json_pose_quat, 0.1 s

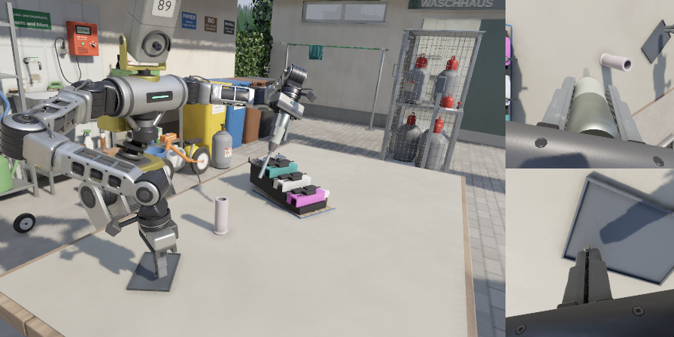R 465 -361 36, 3 8 -100, -91 42 0, 2. L 501 123 281, 4 -50 -87, -44 -78 43, 34. Base. Camera 963 -850 526, -46 83 -32, 86 51 7
{"right": {"position": [0.465, -0.361, 0.036], "rotation": [0.036, -0.539, 0.841, 0.024], "gripper": 0.002}, "left": {"position": [0.501, 0.123, 0.281], "rotation": [0.248, 0.941, -0.216, 0.077], "gripper": 0.034}, "base": [0.000, 0.000, 0.000]}

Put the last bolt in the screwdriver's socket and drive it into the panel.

{"right": {"position": [0.466, -0.338, 0.056], "rotation": [0.057, -0.617, 0.784, 0.035], "gripper": 0.000}, "left": {"position": [0.501, 0.124, 0.282], "gripper": 0.024}}
